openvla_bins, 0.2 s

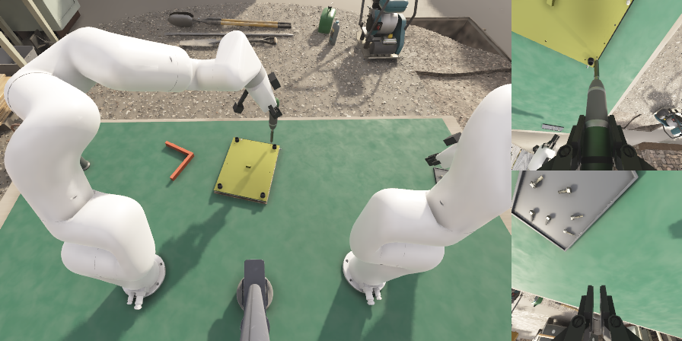R 619 -39 857, -13 21 97, -85 48 -22, 8. L 60 -206 826, 44 39 81, -25 -81 53, 29. Camera 795, 0 -55 -84

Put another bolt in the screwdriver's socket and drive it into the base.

154 131 128 125 150 172 26 128 128 128 128 128 128 1
